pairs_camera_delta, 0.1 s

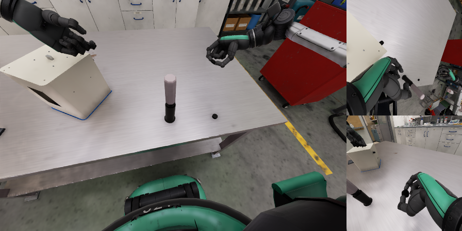R 155 -207 464, -56 73 39, -63 -68 38, 9, tips 18 30 106, 18 63 108, 6 45 65, -10 42 59, -21 41 53. L -229 -213 325, 96 26 14, 15 -3 -99, 20, tips 17 -22 107, 17 -71 107, 6 -43 74, -10 -40 66, -21 -39 59. Base. Camera 438, 5 -53 -85

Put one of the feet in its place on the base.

R: position x=-25 y=-14 z=-25 rotation rx=-8.4 ry=+0.3 rz=+9.9 grip=-3 thumb thumb_x=-1 thumb_y=+2 thumb_z=-1 index index_x=+0 index_y=-5 index_z=-2 middle middle_x=+0 middle_y=+0 middle_z=+0 ring ring_x=+0 ring_y=+0 ring_z=+0 little little_x=+0 little_y=+0 little_z=+0 | L: position x=+47 y=-7 z=+9 rotation rx=-11.8 ry=+2.7 rz=-7.1 thumb thumb_x=+0 thumb_y=+0 thumb_z=+0 index index_x=+0 index_y=+0 index_z=+0 middle middle_x=+0 middle_y=+0 middle_z=+0 ring ring_x=+0 ring_y=+0 ring_z=+0 little little_x=+0 little_y=+0 little_z=+0 | base forward=+0 left=+0 turn_left=+0.0
